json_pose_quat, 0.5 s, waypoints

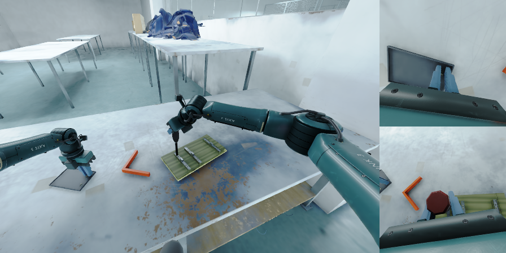R 633 10 939, 50 40 -77, 63 -78 0, 30. L 569 405 777, 0 0 -100, -19 -98 0, 10. Base. Camera 116 -9 1313, 82 -8 -57, -10 -99 0
{"right": {"position": [0.633, 0.010, 0.939], "rotation": [0.113, -0.885, -0.314, -0.323], "gripper": 0.030}, "left": {"position": [0.569, 0.405, 0.777], "rotation": [0.000, -0.995, 0.096, -0.001], "gripper": 0.010}, "base": [0.000, 0.000, 0.000]}

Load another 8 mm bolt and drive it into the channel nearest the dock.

{"right": {"position": [0.607, -0.005, 0.942], "rotation": [0.130, -0.849, -0.306, -0.412], "gripper": 0.001}, "left": {"position": [0.570, 0.404, 0.773], "gripper": 0.000}}
